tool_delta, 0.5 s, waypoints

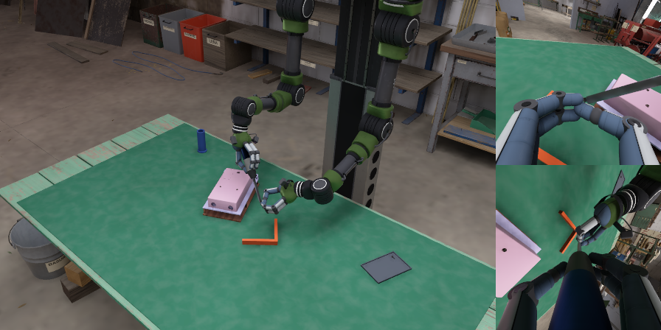R -6 1018 1530, 29 64 -71, 61 -70 -38, 26, tips 0 -21 144, 12 22 146, -12 21 146. L 37 1116 1417, -89 40 -22, -30 -15 94, 0, tips 0 3 128, 12 -3 130, -12 -3 130. Base. Camera 1231, -1 55 84, 100 1 0

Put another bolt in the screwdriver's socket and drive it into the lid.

R500500499500500500485t500520492i500483494m500487496 L500503499503504499500t500496498i500503498m500504498 B500500500
